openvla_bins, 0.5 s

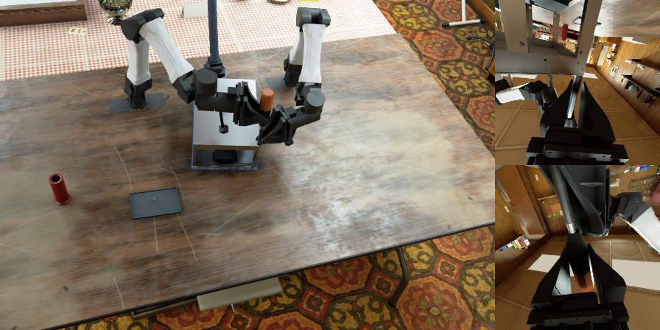R 47 -144 1490, 100 7 6, 2 -77 64, 36. L 41 -77 1571, -91 34 -24, 42 73 -54, 17. Camera 2071, 9 -62 -78

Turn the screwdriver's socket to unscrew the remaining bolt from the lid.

128 128 128 128 128 128 88 127 127 129 128 129 129 1
